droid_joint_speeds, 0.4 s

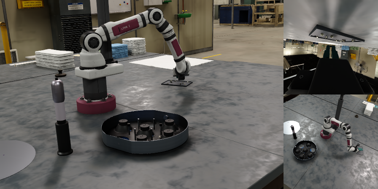R joints -71 67 88 82 70 6, -21 560 40, -68 62 -40, -66 -75 -2, 6. Camera 1169 -741 435, -73 63 -27, 66 75 -5

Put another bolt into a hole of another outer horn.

[0.39, -0.47, 0.64, -0.25, -0.15, -0.39, 0.95]
